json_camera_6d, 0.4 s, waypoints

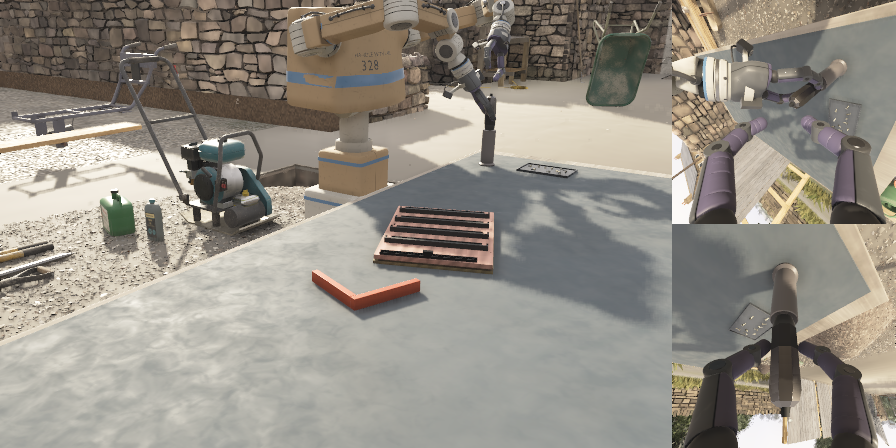R 458 -325 1810, 57 77 29, -4 -33 94, 31, tips 0 -23 146, 0 24 146. L 469 -458 1821, -26 88 -41, 56 48 67, 39, tips 0 28 146, 0 -28 147. Base. Camera 1196, 0 -95 -33
{"right": {"position": [0.458, -0.325, 1.810], "rotation": [-0.824, 0.545, 0.156, -0.037, -0.326, 0.945], "gripper": 0.031, "thumb": [0.000, -0.023, 0.146], "index": [0.000, 0.024, 0.146]}, "left": {"position": [0.469, -0.458, 1.821], "rotation": [-0.784, 0.058, 0.618, 0.564, 0.480, 0.672], "gripper": 0.039, "thumb": [0.000, 0.028, 0.146], "index": [0.000, -0.028, 0.147]}, "base": [0.000, 0.000, 0.000]}

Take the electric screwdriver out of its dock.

{"right": {"position": [0.458, -0.325, 1.810], "rotation": [-0.822, 0.549, 0.152, -0.037, -0.318, 0.947], "gripper": 0.042, "thumb": [0.000, -0.030, 0.146], "index": [0.000, 0.029, 0.146]}, "left": {"position": [0.469, -0.458, 1.821], "rotation": [-0.784, 0.059, 0.618, 0.565, 0.480, 0.672], "gripper": 0.039, "thumb": [0.000, 0.028, 0.146], "index": [0.000, -0.028, 0.147]}, "base": [0.000, 0.000, 0.000]}
